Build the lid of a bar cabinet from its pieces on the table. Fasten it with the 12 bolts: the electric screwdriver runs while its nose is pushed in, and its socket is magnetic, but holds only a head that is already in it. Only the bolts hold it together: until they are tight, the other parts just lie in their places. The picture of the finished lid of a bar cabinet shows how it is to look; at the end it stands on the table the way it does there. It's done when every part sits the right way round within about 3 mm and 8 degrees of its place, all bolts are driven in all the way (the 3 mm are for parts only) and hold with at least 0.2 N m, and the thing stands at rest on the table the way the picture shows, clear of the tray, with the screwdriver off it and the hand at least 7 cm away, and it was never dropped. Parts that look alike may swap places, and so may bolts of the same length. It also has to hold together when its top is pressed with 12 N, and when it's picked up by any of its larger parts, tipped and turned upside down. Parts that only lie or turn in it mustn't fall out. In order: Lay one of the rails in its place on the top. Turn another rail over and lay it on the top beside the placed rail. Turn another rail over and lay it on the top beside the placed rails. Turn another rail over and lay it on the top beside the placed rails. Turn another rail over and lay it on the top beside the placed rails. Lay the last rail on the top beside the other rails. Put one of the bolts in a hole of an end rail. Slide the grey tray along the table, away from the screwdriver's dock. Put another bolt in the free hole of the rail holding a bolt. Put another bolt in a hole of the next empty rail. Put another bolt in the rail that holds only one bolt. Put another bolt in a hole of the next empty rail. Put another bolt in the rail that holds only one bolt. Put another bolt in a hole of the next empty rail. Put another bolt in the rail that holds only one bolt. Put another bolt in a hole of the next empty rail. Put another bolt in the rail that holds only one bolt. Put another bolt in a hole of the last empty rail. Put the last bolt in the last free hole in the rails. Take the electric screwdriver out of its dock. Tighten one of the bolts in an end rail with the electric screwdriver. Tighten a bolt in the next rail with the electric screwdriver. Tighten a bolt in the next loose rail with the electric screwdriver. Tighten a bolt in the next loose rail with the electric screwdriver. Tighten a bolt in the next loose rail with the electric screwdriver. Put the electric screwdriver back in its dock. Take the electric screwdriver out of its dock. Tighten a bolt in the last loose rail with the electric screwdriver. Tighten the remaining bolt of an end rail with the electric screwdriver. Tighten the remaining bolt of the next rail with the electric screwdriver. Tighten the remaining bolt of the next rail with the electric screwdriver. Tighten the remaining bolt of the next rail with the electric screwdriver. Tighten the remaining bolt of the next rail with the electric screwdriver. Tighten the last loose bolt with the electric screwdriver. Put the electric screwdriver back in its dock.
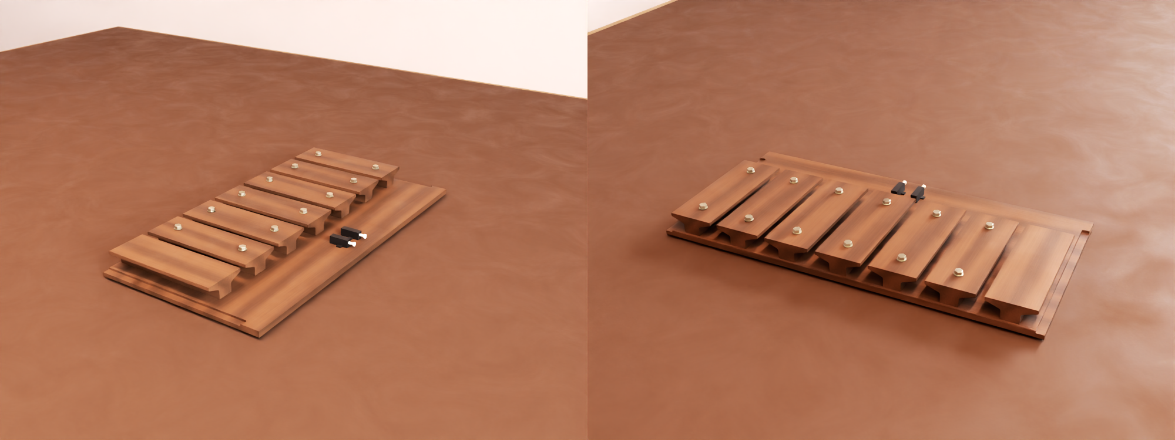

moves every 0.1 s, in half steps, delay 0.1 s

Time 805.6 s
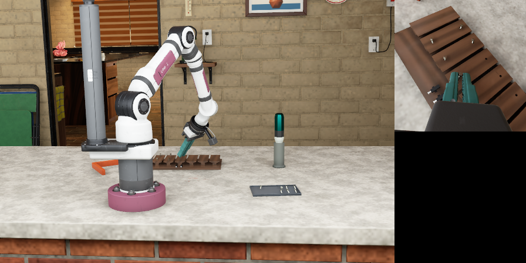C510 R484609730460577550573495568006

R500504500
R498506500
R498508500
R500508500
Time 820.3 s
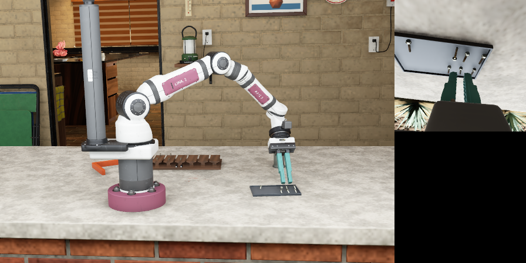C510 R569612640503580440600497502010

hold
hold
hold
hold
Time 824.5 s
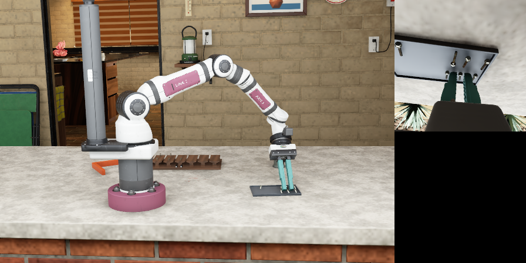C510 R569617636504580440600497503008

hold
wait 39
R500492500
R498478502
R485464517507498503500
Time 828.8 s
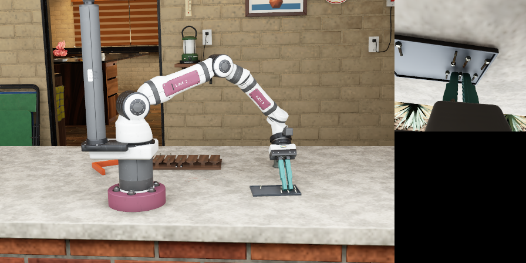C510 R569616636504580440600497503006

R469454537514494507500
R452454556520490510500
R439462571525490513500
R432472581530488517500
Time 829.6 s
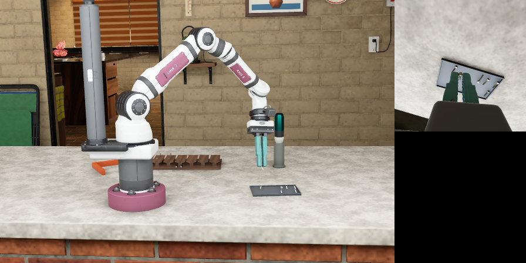C510 R548603663498595469598508519006

R433488586534486516500
R433490585534486518500
R431492585534486518500
R431494587534486518500
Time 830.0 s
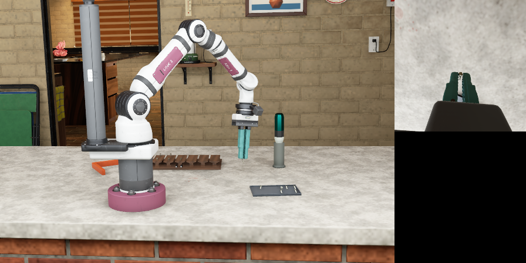C510 R535601681490599491594513531006

R433494586534486516500
R434498588532486516500
R436500590534486516500
R436500590534486518500
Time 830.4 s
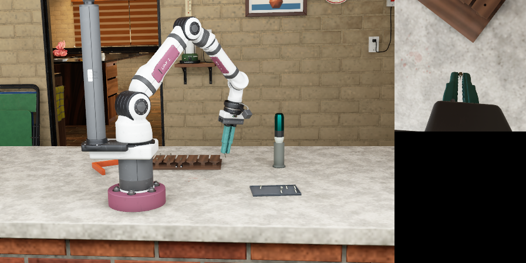C510 R521600700479597511589514544006

R434498590534486516500
R432500591534486516500
R428504590534486516500
R428506588534486516500
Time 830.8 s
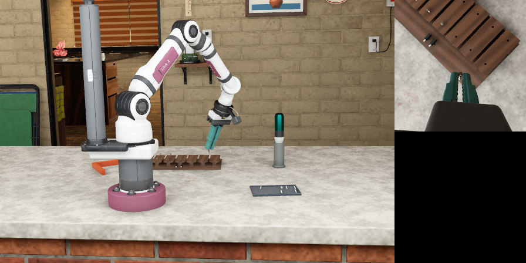C510 R507600719467590530582512556006

R430506587534486516500
R435508584534488516500
R438512579534488516500
R446516566529490513500
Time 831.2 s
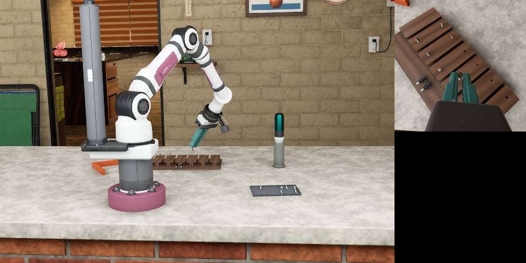C510 R492602737454577545575507566006

R461520550522492508500
R478522531513496506500
R490524512
R498518500
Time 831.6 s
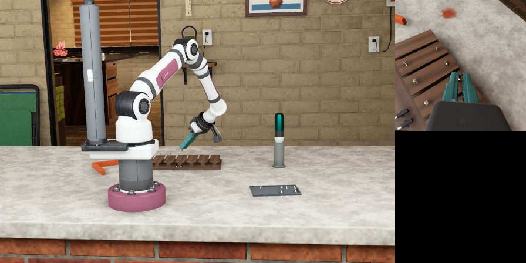C510 R485606747447568551571502570006

hold
R500502500
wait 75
R502502500
R502504500
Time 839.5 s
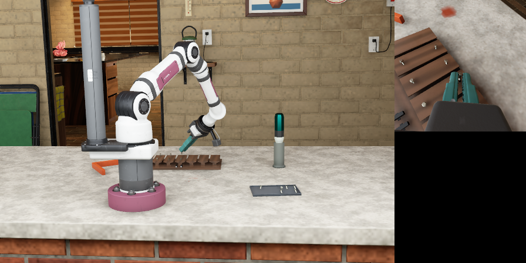C510 R485608747448568552571502570006

R502506502
R502506502
R500504500
R498504500
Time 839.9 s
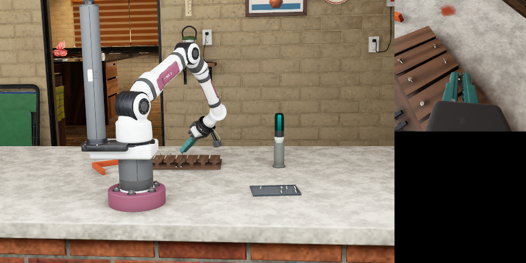C510 R486609747448568552571502570006

R498506500
R500506500
R502506500
R502508500
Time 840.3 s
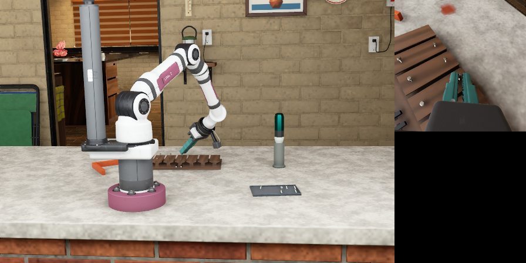C510 R485610747448568552571502570006

R500508500
R498508500
hold
R500502500
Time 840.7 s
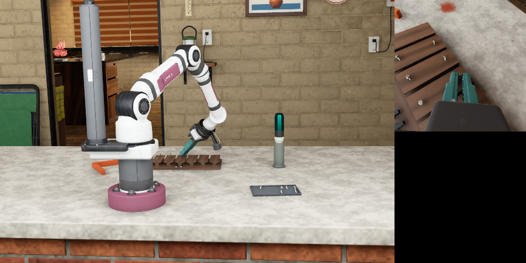C510 R485612747448568552571502570006

hold
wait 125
R500500500500500500514
R500500500500500500504
hold
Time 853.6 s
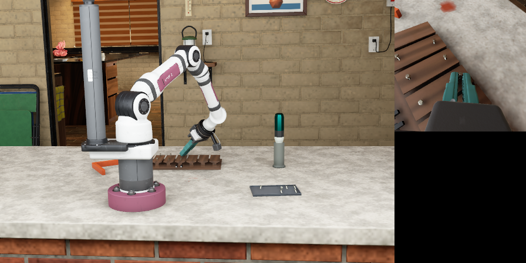C510 R485612747448568552571502570017

R500490498
R501476496
R515470481491504498500
R531470461482508493500
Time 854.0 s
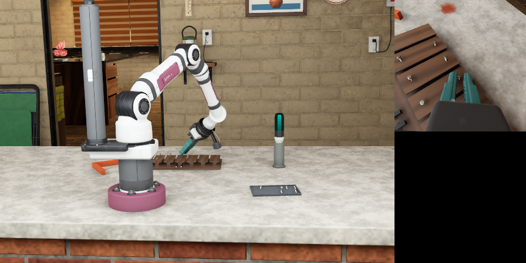C510 R486609746448568552572502570010

R546478442476510491500
R556486432471512489500
R557492428467514488500
R558494421465514487500
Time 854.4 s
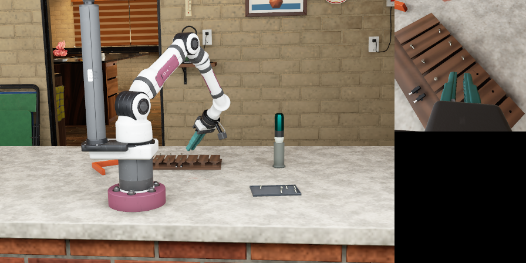C510 R496605733457579543578509562010

R556496422467514486500
R554498424467512488500
R557500428465512489500
R557500428465514487500
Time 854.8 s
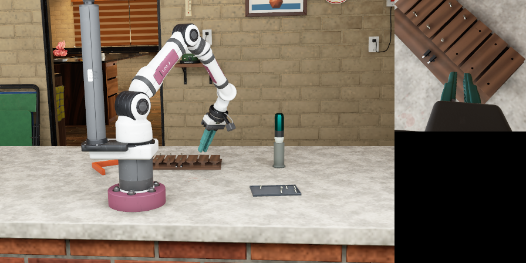C510 R507604717468591526584515551010

R557498428467514486500
R557496428467514486500
R559498425465514487500
R560502423465514487500
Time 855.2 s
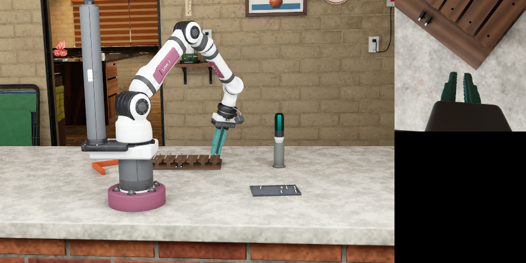C510 R519603702478597507591518538010

R561504425465514487500
R559504429467514486500
R557504428467514486500
R555504426465514487500
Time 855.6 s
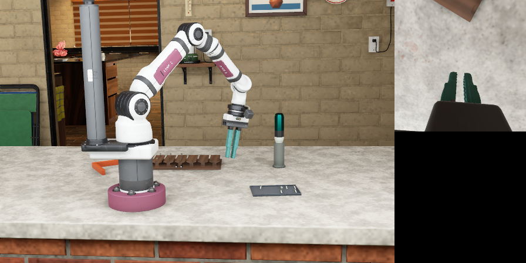C510 R531603686486598486595517524010

R554506424465512487500
R558506421467514486500
R558506421467514486500
R558506423465514487500
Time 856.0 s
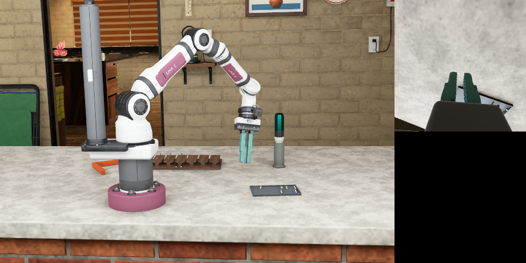C510 R543604670491593465599513511010

R559506425465514487500
R559510425466514484500
R555514426467512486500
R555516428467512486500
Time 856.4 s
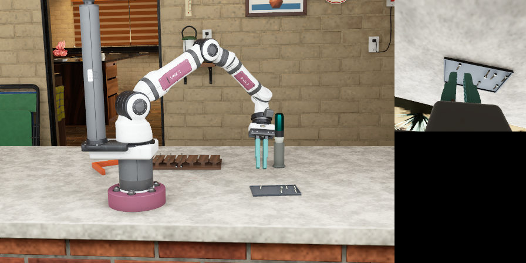C510 R554606654494583445600506498010

R548520435471510487500
R538526446476508491500
R526526464484504493500
R512524479493502495500
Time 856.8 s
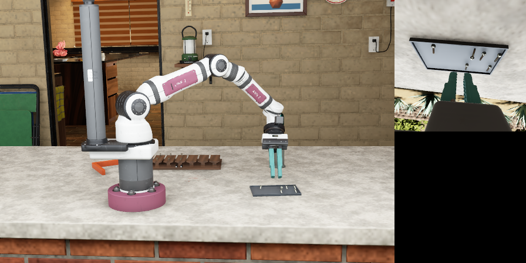C510 R563610641494572430599498490010

R504514491
hold
hold
hold
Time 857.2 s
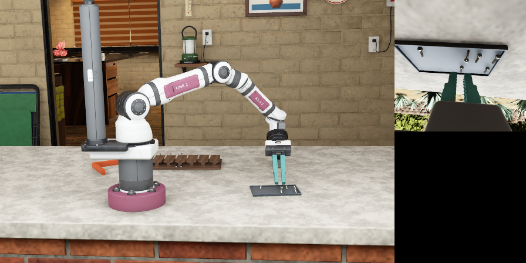C510 R564612639495571429599497490010

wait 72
R500502500
R501508496
R500512492500498500500
R500512490
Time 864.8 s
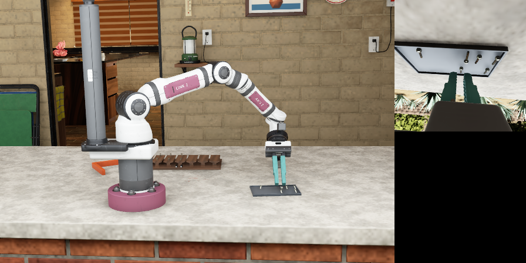C510 R564614639495571429599497490010

R500510490
R500510492
R501510494
R499508496
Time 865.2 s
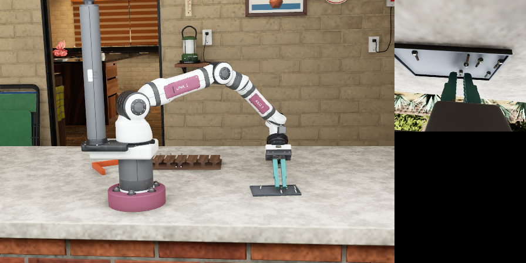C510 R564616637496571429600497491010

R499506496
R499504496500498500500
hold
hold
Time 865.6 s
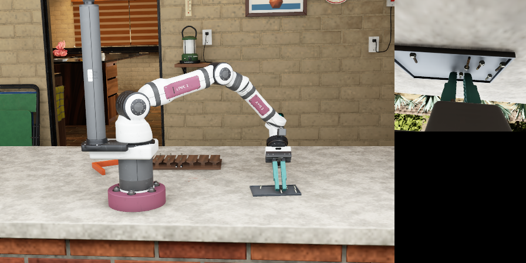C510 R564617636496571429600497491010

R500500500500500500490
hold
hold
hold
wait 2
